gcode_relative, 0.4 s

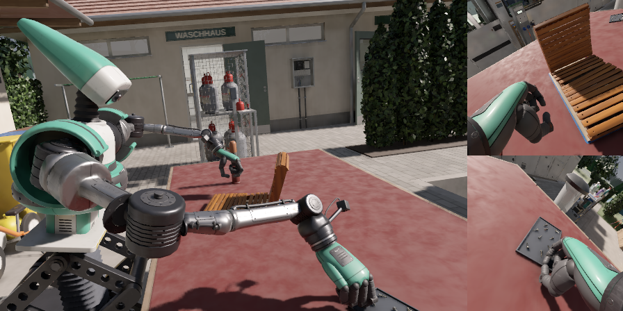R 656 -383 1, 10 4 -99, 40 -92 0, 0, tips 17 39 107, 19 53 109, 6 45 64, -10 42 57, -22 42 51. L 497 361 79, -8 -31 -95, -95 31 -2, 5, tips 18 -32 107, 18 -62 108, 6 -43 74, -10 -40 66, -21 -39 60. Base. Camera 361 -936 481, 11 97 -22, 99 -14 -9

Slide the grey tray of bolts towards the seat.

T1 G91 G1 X-23.6 Y25.0 Z1.0
T1 M100 (middle) 0.0 1.0 -0.9
T2 G91 G1 X0.0 Y0.0 Z0.0 A0.0 B0.0 C0.0 S5.3
